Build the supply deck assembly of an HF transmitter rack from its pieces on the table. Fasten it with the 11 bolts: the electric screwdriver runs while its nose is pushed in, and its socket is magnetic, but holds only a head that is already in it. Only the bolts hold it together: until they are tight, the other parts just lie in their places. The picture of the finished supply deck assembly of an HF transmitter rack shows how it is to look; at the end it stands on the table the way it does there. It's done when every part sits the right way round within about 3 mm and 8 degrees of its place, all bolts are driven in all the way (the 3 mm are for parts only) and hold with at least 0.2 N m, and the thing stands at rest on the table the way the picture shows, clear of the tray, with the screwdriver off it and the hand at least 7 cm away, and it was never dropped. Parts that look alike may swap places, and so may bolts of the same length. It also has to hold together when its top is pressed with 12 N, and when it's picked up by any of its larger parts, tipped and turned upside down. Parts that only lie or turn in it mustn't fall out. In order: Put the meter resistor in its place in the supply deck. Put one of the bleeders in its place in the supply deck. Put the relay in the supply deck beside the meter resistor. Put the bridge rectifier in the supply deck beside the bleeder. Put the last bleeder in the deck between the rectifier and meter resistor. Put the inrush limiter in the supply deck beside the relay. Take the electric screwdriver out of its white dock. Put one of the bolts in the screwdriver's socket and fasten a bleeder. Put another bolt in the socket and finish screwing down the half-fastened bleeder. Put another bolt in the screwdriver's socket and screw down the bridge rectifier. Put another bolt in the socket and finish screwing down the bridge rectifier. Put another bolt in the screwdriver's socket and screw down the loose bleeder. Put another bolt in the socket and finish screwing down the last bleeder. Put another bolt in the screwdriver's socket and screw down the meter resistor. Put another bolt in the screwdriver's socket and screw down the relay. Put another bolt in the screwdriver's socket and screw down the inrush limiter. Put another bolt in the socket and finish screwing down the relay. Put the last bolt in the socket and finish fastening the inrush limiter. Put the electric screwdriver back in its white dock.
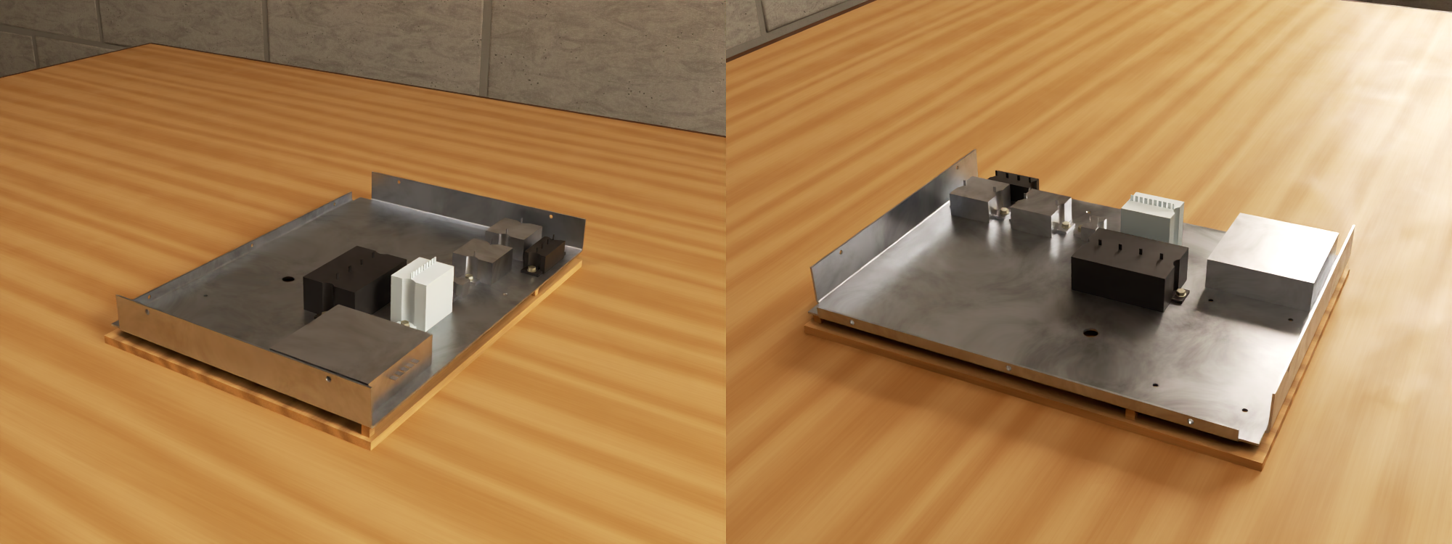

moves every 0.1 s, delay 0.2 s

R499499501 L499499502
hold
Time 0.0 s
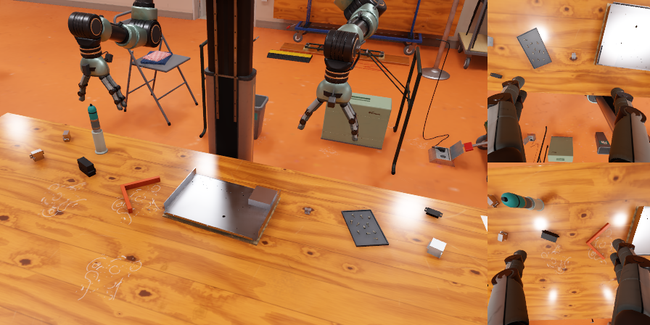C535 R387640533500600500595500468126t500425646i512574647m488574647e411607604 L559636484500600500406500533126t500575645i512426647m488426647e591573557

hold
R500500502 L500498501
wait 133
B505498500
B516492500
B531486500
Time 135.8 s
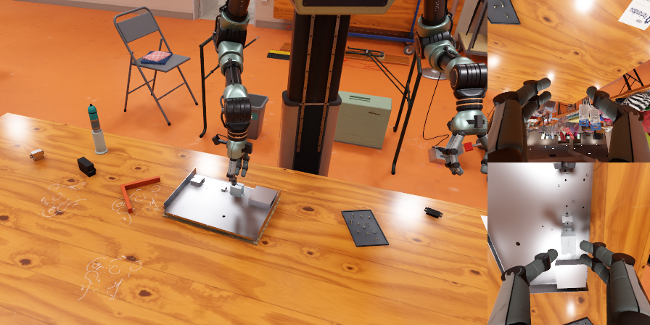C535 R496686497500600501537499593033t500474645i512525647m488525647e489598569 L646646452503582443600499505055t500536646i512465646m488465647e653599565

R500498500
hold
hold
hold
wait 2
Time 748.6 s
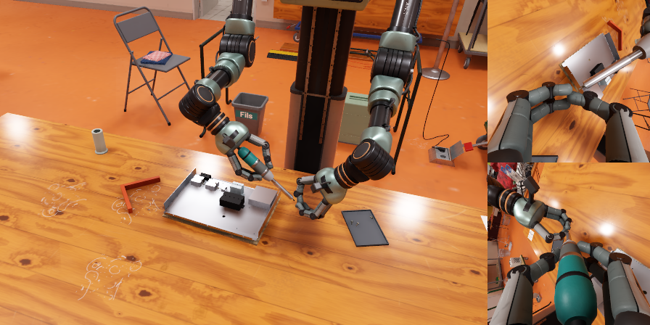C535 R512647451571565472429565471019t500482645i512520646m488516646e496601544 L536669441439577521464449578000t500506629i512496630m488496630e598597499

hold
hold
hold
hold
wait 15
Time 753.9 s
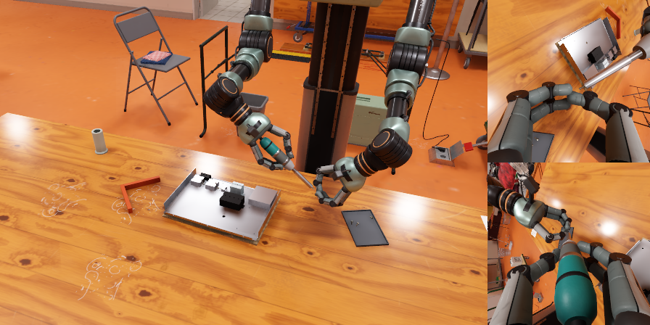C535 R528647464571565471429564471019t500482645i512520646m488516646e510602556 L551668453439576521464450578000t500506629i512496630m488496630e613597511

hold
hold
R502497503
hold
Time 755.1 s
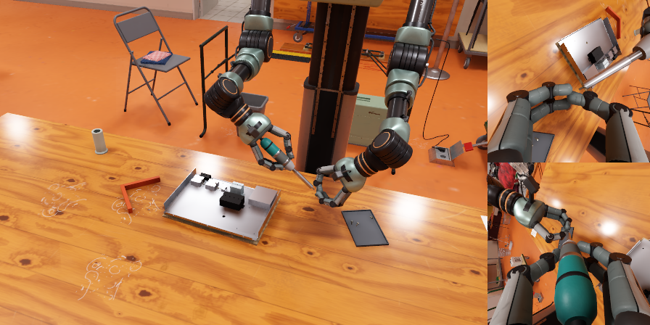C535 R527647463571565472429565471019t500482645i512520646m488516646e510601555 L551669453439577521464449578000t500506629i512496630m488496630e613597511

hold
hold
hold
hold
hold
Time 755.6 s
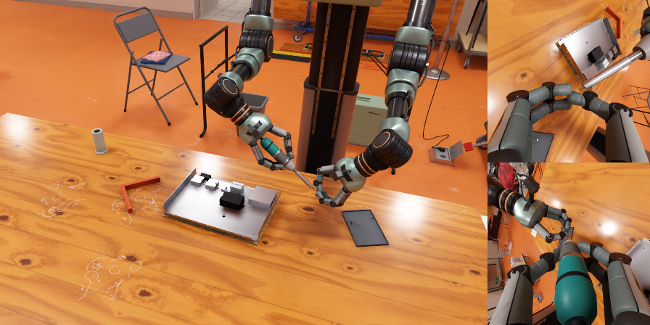C535 R527647463571565472429565472019t500482645i512520646m488516646e510601556 L551669453439577521464449578000t500506629i512496630m488496630e613597511

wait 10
L501499502
R498499503501500501500 L503501502496505500500t500501500i500498500m500499500
R496500506502501502500 L505503503491511500500t500504501i500495501m500496501
R493501508503502504500 L507505504486517500500t500506501i500493501m500493501
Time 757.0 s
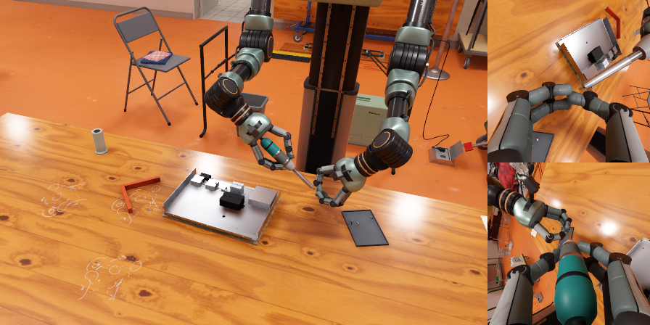C535 R527647463571565472429565472019t500482645i512520646m488516646e510601556 L551669453439577521464450579000t500506629i512496630m488496630e613597511

R492502510504502505500 L509507506483522500500i500494501
R490502511505502505500 L510508507481526500500
R489502512505502506500 L511509506480528500500
R487502514506503507500 L510510506481528500500
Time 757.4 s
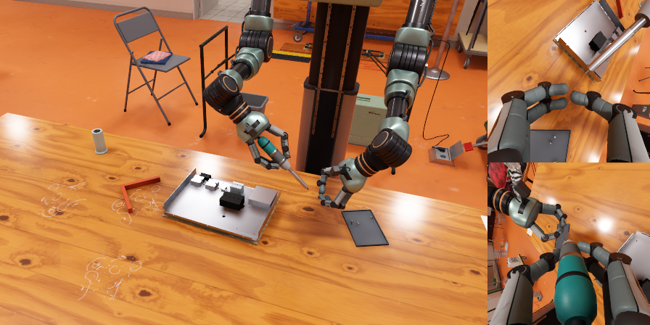C535 R524649466566570474425562477019t500482645i512520646m488516646e510602558 L554672454445581521489468594005t500512630i512490631m488489631e613598513

R486503516507504508500 L510510505481529500500
R486504517507505508500 L510509506482530500500
R486504516506505508500 L510509506483529500500
R486504516506505509500 L510509506484529499500
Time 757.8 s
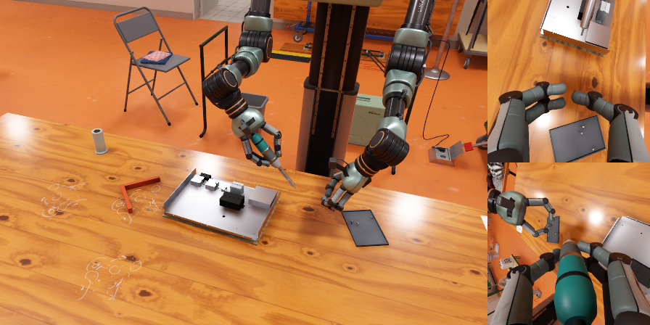C535 R518650472557579478418555486019t500482645i512520646m488516646e510604562 L559677456453586519530496595007t500512630i512489631m488489631e613600516

R485504516507505509500 L510509506484530499500
R485504516507505509500 L510509506484531499500
R485504516507505509500 L511510506485531499500
R485504516506506509500 L511509505486531499500
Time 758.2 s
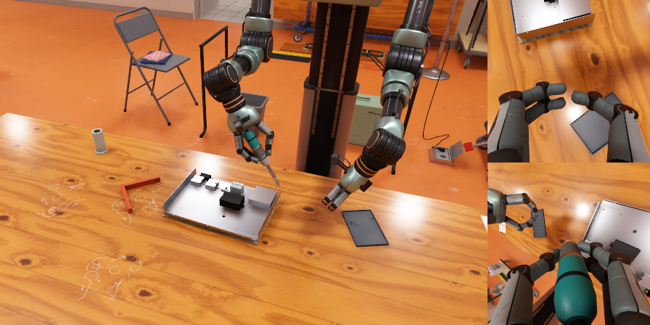C535 R511653479545587482411545498019t500482645i512520646m488516646e511605565 L563681458462591516568516572007t500512630i512489631m488489631e613601519

R486505516506506509500 L510509505487531498500
R486505516506506509500 L510509505488532498500
R486504515505507509500 L510509505488532498500
R485504515505507509500 L510509505489532498500
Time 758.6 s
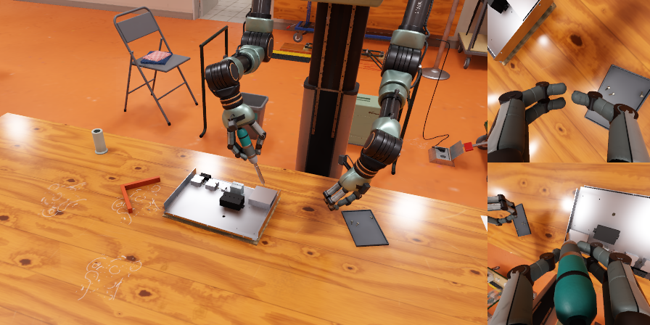C535 R505655485533593486406534508019t500482645i512520646m488516646e512606568 L567685460469594514590524536007t500512630i512489631m488489631e613602521

R485505516505507509500 L510509506489533498500
R486505517505507510500 L510509506490532498500
R487505517505507510500 L511510505491532498500
R488503515504507509500 L511510505492534497500
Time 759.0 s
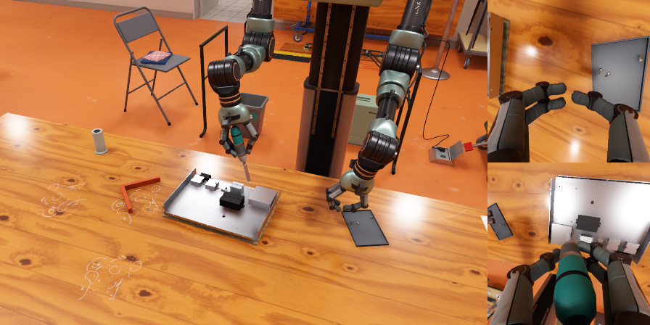C535 R497659492518598492404519521019t500482645i512520646m488516646e513607573 L572690462479597510595523480007t500512630i512489631m488489631e613603525

R489503514503507508500 L511509506492533497500
R489503512503506507500 L510509506493532497500
R490503511503505506500 L510509506493534496500
R493502509502504505500 L510509505494533496500
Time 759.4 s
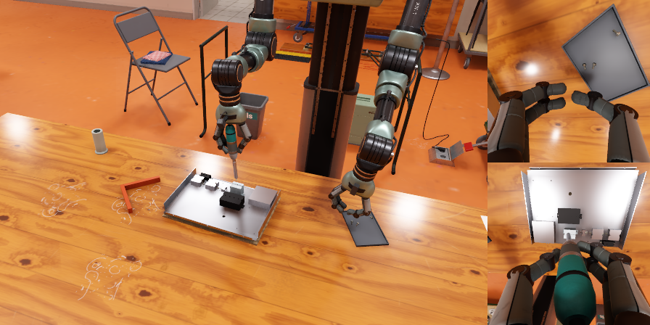C535 R492661498504600496406505532019t500482645i512520646m488516646e515608576 L576695464487599507575515435007t500512630i512489631m488489631e613604527

R495503507501503504500 L510509505495533496500
R497503505501502503500 L510509505495532496500
R498503503 L509508505496529497500
R500502502500501501500 L507506504497524497500
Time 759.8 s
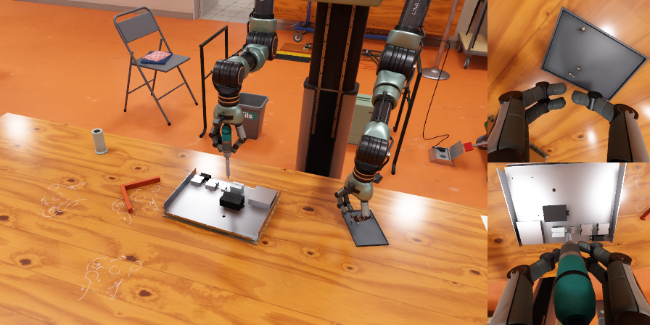C535 R488663501498600499407498537019t500482645i512520646m488516646e516608577 L581699466495600504535505407007t500512630i512489631m488489631e613604529

R500502501 L505503503498517498500
R500502500 L503502503499511498500
R500502500 L502501502499507499500
L501500501
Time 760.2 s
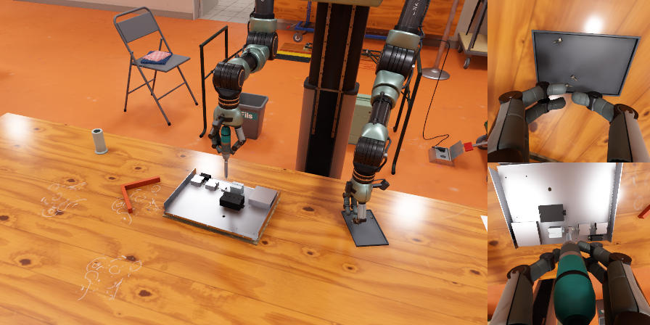C535 R488664502496600499408497538019t500482645i512520646m488516646e516608577 L583702467500600501504501400007t500512630i512489631m488489631e613604530

R501499501
hold
hold
hold
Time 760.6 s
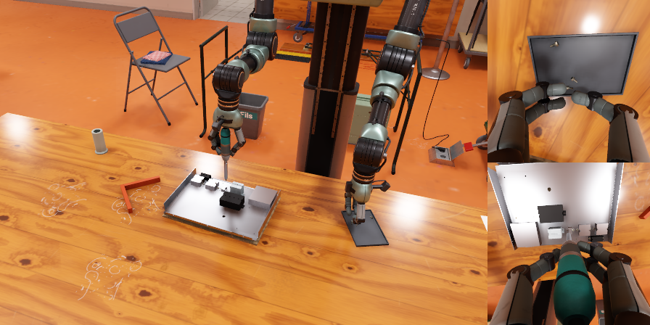C535 R488665502496600499408497538019t500482645i512520646m488516646e516608577 L584702467500600500500500400007t500512630i512489631m488489631e613604530

hold
hold
hold
hold
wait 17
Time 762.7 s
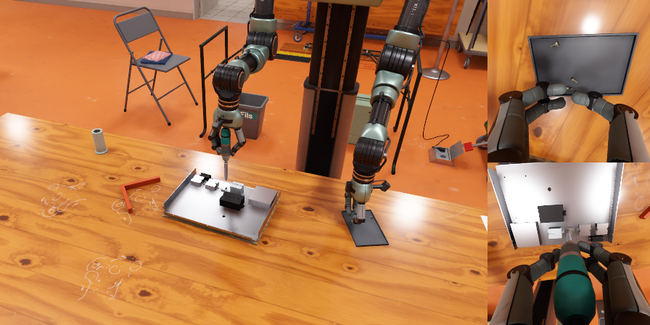C535 R488665502497600499408497538019t500482645i512520646m488516646e516608577 L584702467500600500500500400007t500512630i512489631m488489631e613604530

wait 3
R501500501
R501506501
R502512500
R502515500
R502515499
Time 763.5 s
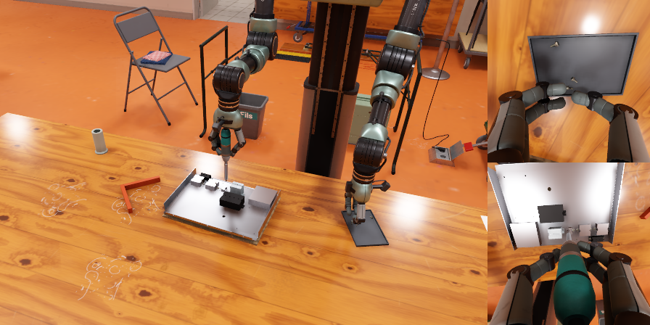C535 R488667502497600500408497538019t500482645i512520646m488516646e516608577 L584702467500600500500500400007t500512630i512489631m488489631e613604530

R502512500
R502507500
R501502500
hold
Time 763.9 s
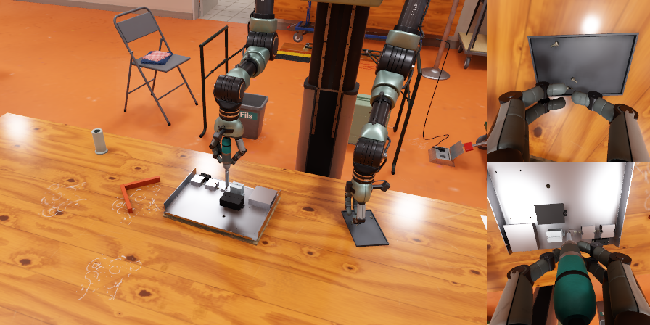C535 R489674501497600500408497538019t500482645i512520646m488516646e516608577 L584702467500600500500500400007t500512630i512489631m488489631e613604530

hold
hold
hold
hold
hold
hold
hold
hold
Rt500525488
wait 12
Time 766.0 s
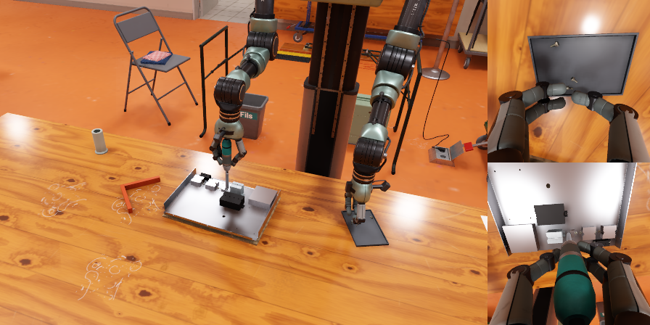C535 R489674501497600499408497538019t500482645i512520646m488516646e516608576 L584702467500600500500500400007t500512630i512489631m488489631e613604530

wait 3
R500499502
hold
hold
R500499501
hold
R500500501
hold
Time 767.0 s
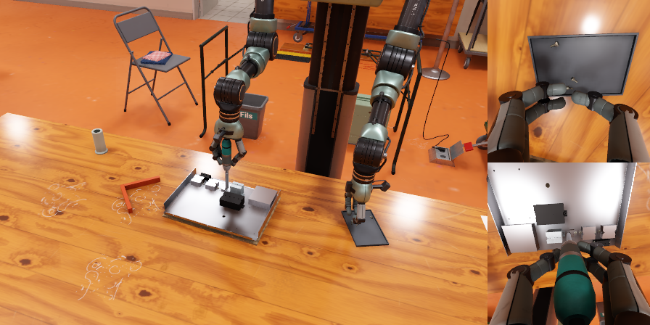C535 R488675501497600499408497538019t500482645i512520646m488516646e516608577 L584702467500600500500500400007t500512630i512489631m488489631e613604530

R501500501
R501500501
R501500501
R500500501
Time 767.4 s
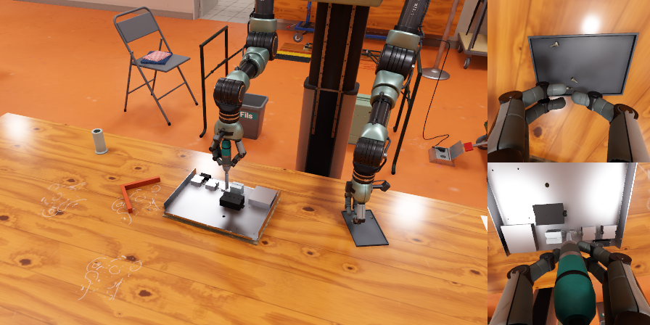C535 R488675501496600499408497538019t500482645i512520646m488516646e516608577 L584702467500600500500500400007t500512630i512489631m488489631e613604530

R500500500
R501501500
R501501501
R500498501m500486495
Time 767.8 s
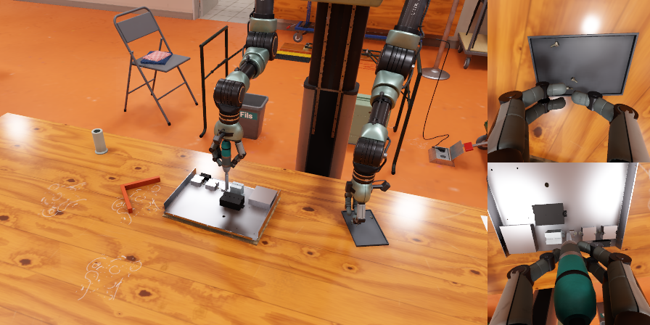C535 R488676501496600499408497538019t500482645i512520646m488516646e516608576 L584702467500600500500500400007t500512630i512489631m488489631e613604530

R500497501
hold
hold
hold
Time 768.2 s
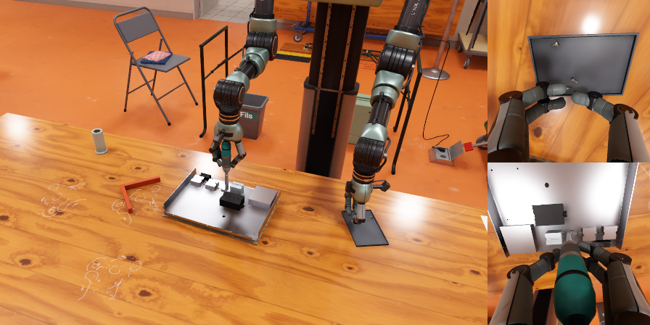C535 R488676501496600499408497538019t500482645i512520646m488516646e516608576 L584702467500600500500500400007t500512630i512489631m488489631e613604530

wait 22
R501499501
R501502502
R501505502
R500506502
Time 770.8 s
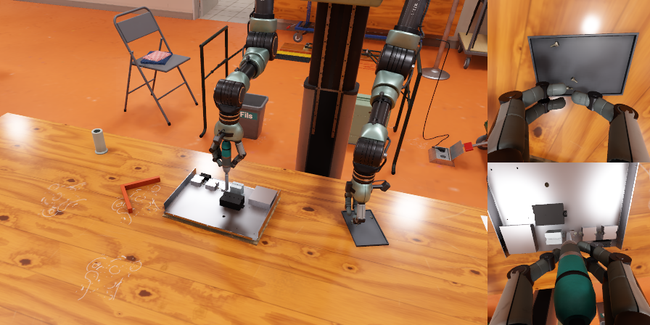C535 R488676501496600499408497538019t500482645i512520646m488516646e516608576 L584702467500600500500500400007t500512630i512489631m488489631e613604530

R500505502
R500504502
R500504502
R500504502
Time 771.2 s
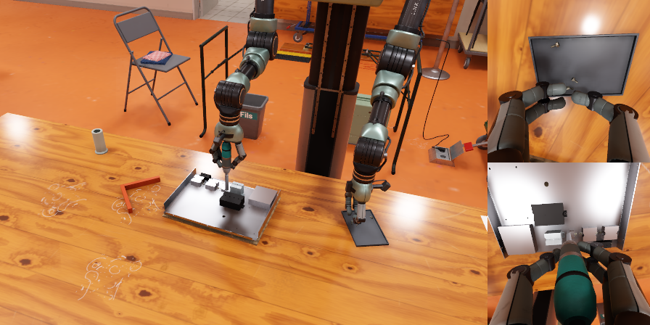C535 R488677501496600499408497538019t500482645i512520646m488516646e516608576 L584702467500600500500500400007t500512630i512489631m488489631e613604530

R500504502
R501504502
R501505502
R502505503
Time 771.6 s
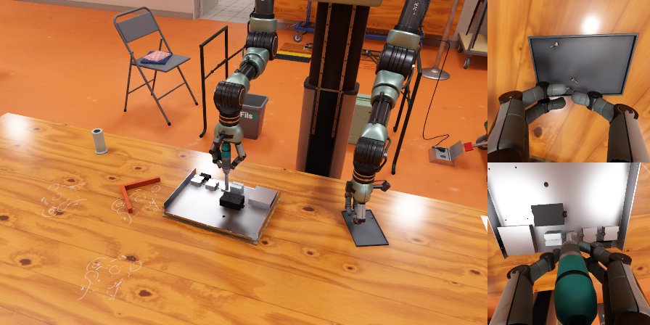C535 R488678501496600499408497538019t500482645i512520646m488516646e516608576 L584702467500600500500500400007t500512630i512489631m488489631e613604530

R501504504
R500504504
R499505503
R500505501
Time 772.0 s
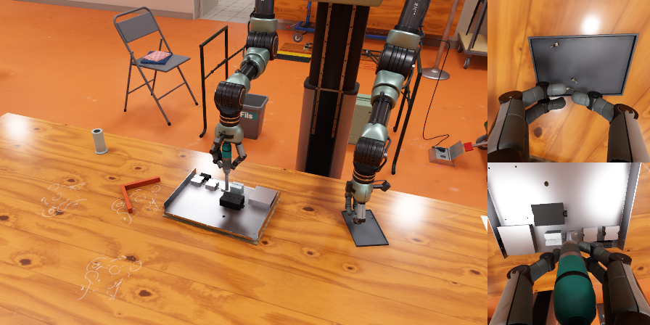C535 R488678501496600499408497538019t500482645i512520646m488516646e516608576 L584702467500600500500500400007t500512630i512489631m488489631e613604530

hold
R501505501
R502505502
R502505503
